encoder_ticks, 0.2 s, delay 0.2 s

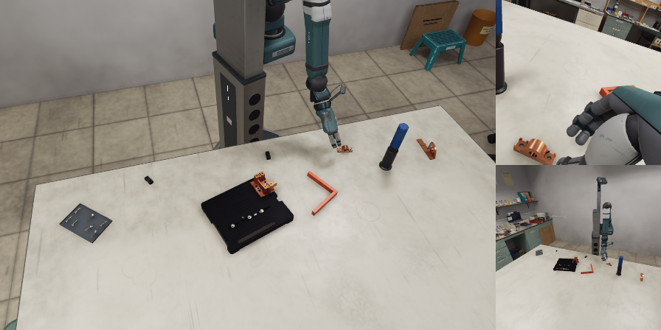R joints 98 43 122 -27 35, 14 -528 61, 31 -22 -92, -58 -81 -1, 26, tips 15 26 125, 23 68 126, 7 67 125. Torso joints 636. Base. Camera -801 -1145 1047, 36 54 -76, 84 -55 0
3167,2537,3438,1739,2444,26,15,26,125,23,68,126,7,67,125,636,0,0,2048

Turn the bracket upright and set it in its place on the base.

3151,2542,3447,1732,2443,26,15,26,125,23,68,126,7,67,125,636,0,0,2048
